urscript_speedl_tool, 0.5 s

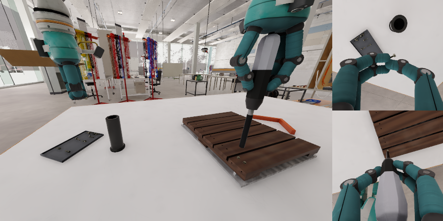R 179 24 223, 2 100 -1, 100 -1 7, 18, tips 0 -18 144, 12 18 146, -12 18 146. L -229 73 286, 1 100 4, 64 3 -77, 0, tips 0 4 129, 12 -4 130, -12 -3 129. Base. Head -4 20. Camera 247, 0 34 94, 100 0 0

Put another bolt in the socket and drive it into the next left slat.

speedl(in_tool([-0.004, -0.043, -0.013, 0.66, 0.05, -0.10]), a=5) # right
rq_move(248) # right
set_thumb([0.000, 0.000, 0.000]) # right
set_index([0.000, 0.000, 0.000]) # right
set_middle([0.000, 0.000, 0.000]) # right
speedl(in_tool([0.083, 0.177, 0.001, -0.68, 0.65, -0.47]), a=5) # left
rq_move(255) # left
set_thumb([0.000, 0.000, 0.000]) # left
set_index([0.000, 0.000, 0.000]) # left
set_middle([0.000, 0.000, 0.000]) # left
set_base([0.000, 0.000, 0.000])
set_head([0.00, 0.00])
